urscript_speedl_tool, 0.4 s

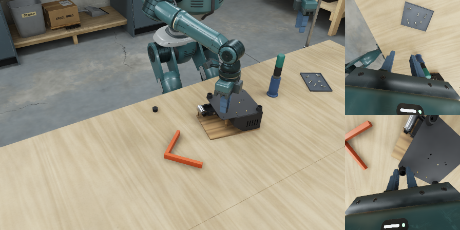R 179 666 875, 0 100 0, 50 0 87, 20. L 531 552 1274, 1 100 0, 0 0 -100, 40. Base. Camera 794, 0 63 78, 100 0 0

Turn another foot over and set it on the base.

speedl(in_tool([-0.001, -0.001, 0.006, 0.00, 0.00, 0.00]), a=5) # right
rq_move(254) # right
speedl(in_tool([0.000, 0.000, 0.000, 0.00, 0.00, 0.00]), a=5) # left
rq_move(161) # left
set_base([0.000, 0.000, 0.000])
